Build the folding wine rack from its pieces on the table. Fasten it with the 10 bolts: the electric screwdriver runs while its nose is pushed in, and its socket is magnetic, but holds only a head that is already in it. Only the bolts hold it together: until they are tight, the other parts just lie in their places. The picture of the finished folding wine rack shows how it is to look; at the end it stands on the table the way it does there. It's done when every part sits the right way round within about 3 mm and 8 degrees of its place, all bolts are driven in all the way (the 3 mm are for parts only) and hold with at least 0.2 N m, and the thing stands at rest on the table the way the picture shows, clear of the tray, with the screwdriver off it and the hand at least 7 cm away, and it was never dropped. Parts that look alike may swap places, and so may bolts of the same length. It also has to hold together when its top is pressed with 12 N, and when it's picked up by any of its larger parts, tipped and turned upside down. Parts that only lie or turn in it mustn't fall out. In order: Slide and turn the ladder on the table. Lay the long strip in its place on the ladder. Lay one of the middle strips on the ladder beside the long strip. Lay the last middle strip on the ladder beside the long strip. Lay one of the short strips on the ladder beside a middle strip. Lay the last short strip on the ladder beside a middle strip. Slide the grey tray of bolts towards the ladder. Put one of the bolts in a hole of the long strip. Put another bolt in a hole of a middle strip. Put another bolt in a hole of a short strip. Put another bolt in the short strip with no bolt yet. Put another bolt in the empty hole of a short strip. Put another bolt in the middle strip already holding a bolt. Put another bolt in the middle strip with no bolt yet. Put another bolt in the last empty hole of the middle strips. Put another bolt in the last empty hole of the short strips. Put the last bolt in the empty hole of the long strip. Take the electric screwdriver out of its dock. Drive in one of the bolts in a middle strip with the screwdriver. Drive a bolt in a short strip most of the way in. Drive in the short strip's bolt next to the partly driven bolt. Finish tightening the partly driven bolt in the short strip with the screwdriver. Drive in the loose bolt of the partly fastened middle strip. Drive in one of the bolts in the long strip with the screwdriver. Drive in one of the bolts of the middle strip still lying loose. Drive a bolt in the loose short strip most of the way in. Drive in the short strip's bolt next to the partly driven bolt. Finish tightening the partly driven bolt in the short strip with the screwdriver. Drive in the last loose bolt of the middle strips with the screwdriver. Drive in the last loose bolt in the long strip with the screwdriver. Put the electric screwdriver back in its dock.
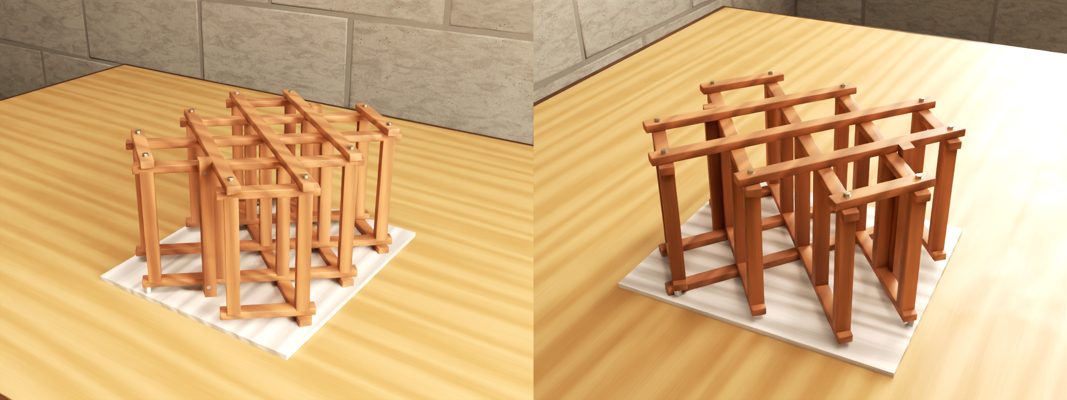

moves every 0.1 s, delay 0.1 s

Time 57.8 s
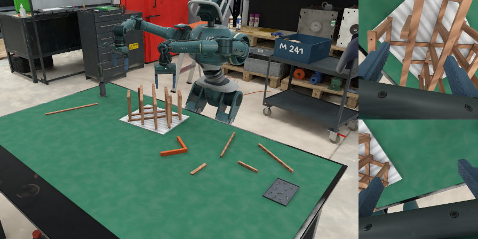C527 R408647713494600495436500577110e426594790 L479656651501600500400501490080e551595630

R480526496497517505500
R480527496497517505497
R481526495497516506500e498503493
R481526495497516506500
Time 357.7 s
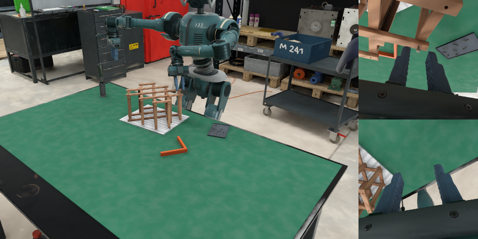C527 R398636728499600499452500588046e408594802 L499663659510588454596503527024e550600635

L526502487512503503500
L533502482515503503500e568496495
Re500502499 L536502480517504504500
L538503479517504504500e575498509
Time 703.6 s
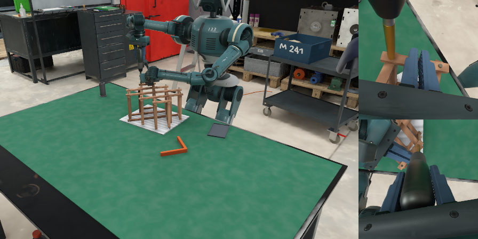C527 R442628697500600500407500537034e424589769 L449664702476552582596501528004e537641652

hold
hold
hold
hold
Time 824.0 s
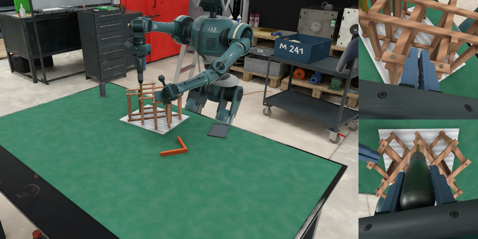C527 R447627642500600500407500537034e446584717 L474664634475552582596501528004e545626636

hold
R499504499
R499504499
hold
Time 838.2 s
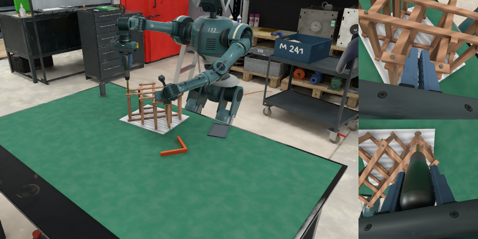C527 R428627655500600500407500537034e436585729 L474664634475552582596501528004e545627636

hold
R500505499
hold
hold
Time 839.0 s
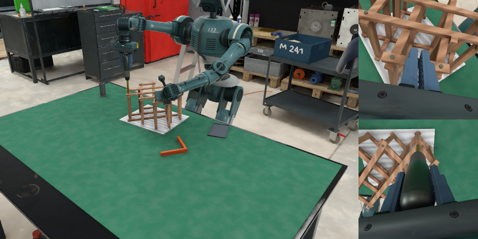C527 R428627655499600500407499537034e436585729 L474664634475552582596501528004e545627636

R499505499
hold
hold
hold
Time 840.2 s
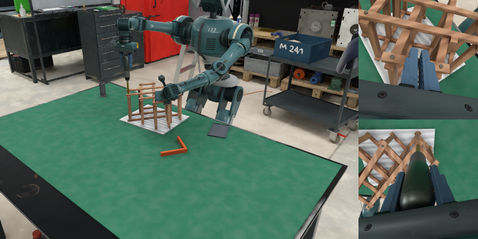C527 R428627655499600500407499537034e436585729 L474664634475552582596501528004e545627636

R499505500
hold
R500506499
hold
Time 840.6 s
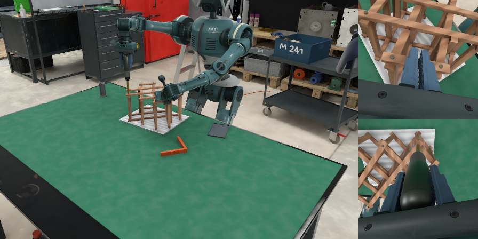C527 R428628656499600500407499537034e436585729 L474664634475552582596501528004e545627636

hold
hold
hold
hold
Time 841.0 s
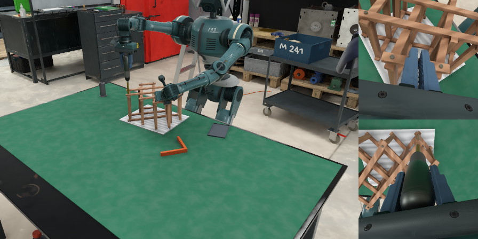C527 R428628655499600500407499537034e436585729 L474664634475552582596501528004e545627636

hold
hold
R499506499
hold
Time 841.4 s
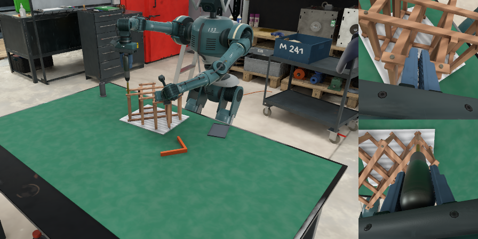C527 R428628655499600500407499537034e436585729 L474664634475552582596501528004e545627636

hold
hold
hold
hold
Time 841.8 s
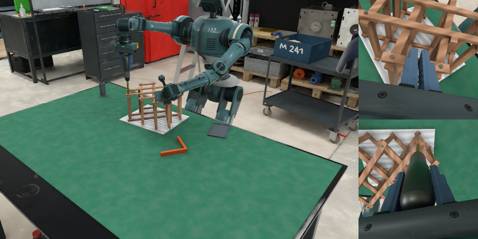C527 R428628655499600500407499537034e436585729 L474664634475552582596501528004e545627636

hold
hold
hold
R500506499
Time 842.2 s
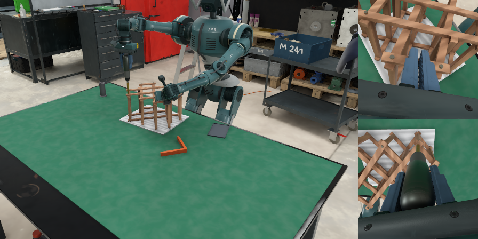C527 R428628655499600500407499537034e436585729 L474664634475552582596501528004e545627636

hold
hold
hold
hold
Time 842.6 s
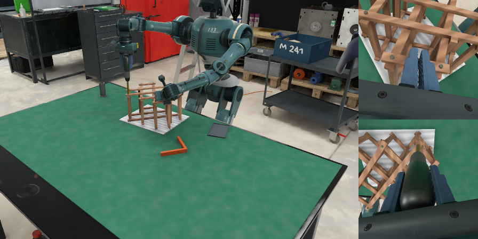C527 R428628655499600500407499537034e436585729 L474664634475552582596501528004e545627636

hold
R499506500
hold
hold
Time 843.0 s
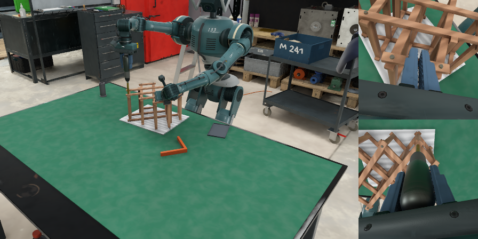C527 R428628656499600499407499537034e436585730 L474664634475552582596501528004e545627636

hold
hold
hold
hold
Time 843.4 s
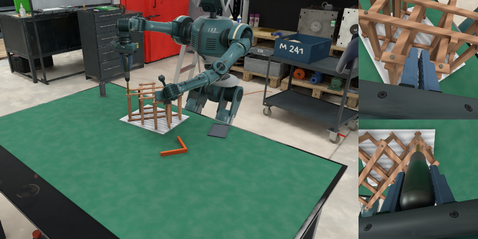C527 R428629656499600499407500536034e436585730 L474664634475552582596501528004e545627636

hold
hold
hold
hold
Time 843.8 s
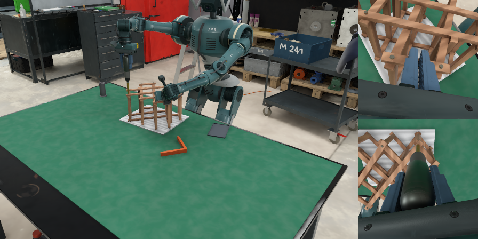C527 R428629656499600499407500536034e436585730 L474664634475552582596501528004e545627636

hold
hold
R500500499
R500487499
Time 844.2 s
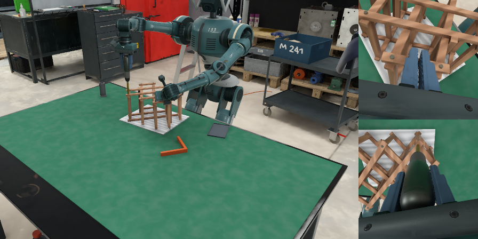C527 R428628656499600499407500537034e436585730 L474664634475552582596501528004e545627636

R500481499
R500484499
hold
hold
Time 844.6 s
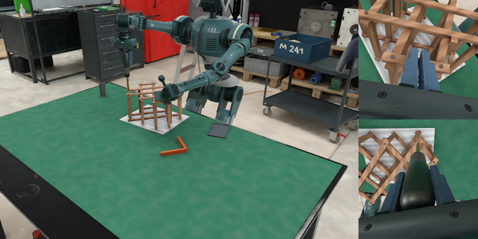C527 R428623655500600500407500537034e437583729 L474664634475552582596501528004e545627636

hold
hold
R500500500
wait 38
R497499504 L501504499
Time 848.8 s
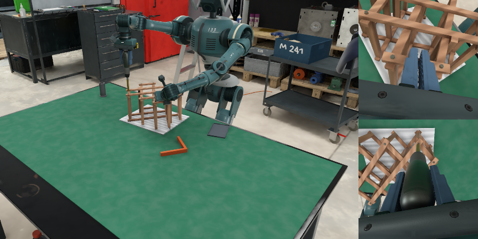C527 R428623656500600500407500537034e437583729 L474664634475552582596501528004e545627636

R493500511 L501502498
R486499522e488498522 L501497497
R480499532 L502491495
R476499540 L503483491
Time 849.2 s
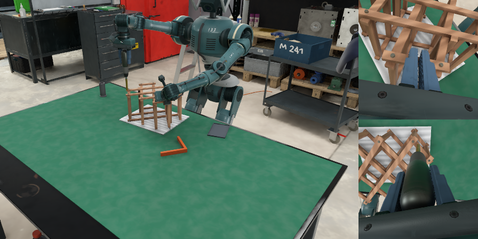C527 R424623662500600499407500537034e432583738 L474663633476552582596500528004e546626635

R474500544 L504479488500500500504
R474500544e488501540 L507480486498501499500
R474499543 L512483486496503499505
R474498543 L521487486493505498500
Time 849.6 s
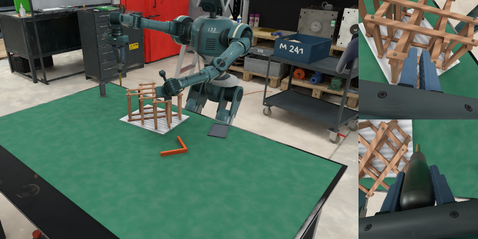C527 R412623681500600499407500537034e426584756 L477655628477554581596500527010e546620633

R474499544 L530492488489507498505
R474499545 L536495488486509498500e535501481
R474499544 L537496488485510497506e535493482
R474500544 L537496488485510498500e535488482
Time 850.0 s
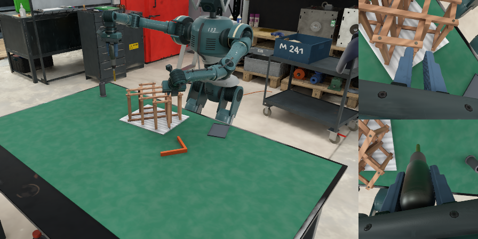C527 R401623698500600500407500537034e424586768 L488652623486567573598501518016e556620627

R474501544 L537496488486510499505e537485484
R474499544e503502528 L538496488485510499500e537481486
R475499544 L538496488485510500505e537481489
R475499544 L537496487485510500500e537481492
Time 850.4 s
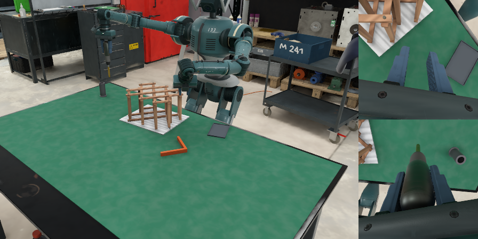C527 R389624718500600500407500537034e425588782 L505650618498582557600501503027e572614620

R475500545 L536496487485510501506e536482495
R475499545 L536495487485510502500
R475499544 L537495487485510502505
R477506539 L536496487485510502500
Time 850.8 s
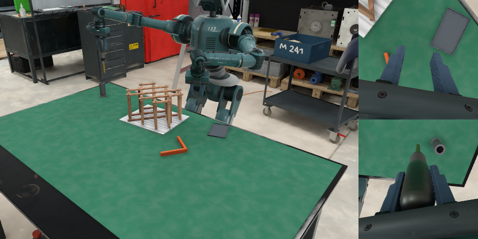C527 R376624740500600500407500537034e427589793 L523648612504594533599501485042e594606618

R481512533 L534494486485510503505
R487522522 L533494486486510504500
R493531511 L532494488487509504500
R497531503 L525496491490507503500
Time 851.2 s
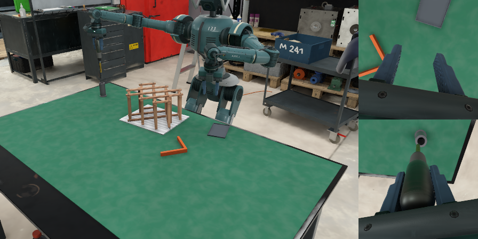C527 R369631753500600500407500537034e428593797 L539646606502599510595501470048e611604621

R499523501 L517497493493505502500
R500512500 L509498496496503501500
R501503499 L503499499499501501505
hold
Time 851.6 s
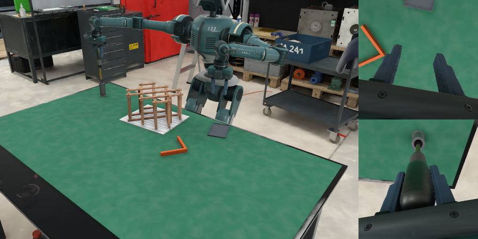C527 R368640753500600500407500537034e428595798 L545645604500600500593501464048e616603623

hold
R500499500 L501501500500499499497
hold
L500500500500500500500
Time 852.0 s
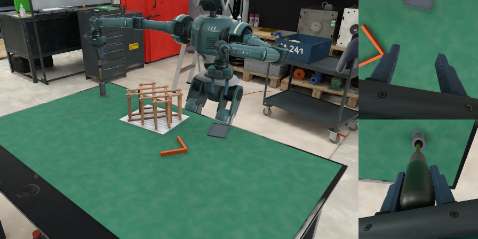C527 R368640753500600500407500537034e428595798 L545645604500600501593501464053e616603623

hold
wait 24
R500500500
R501502501
R501505501
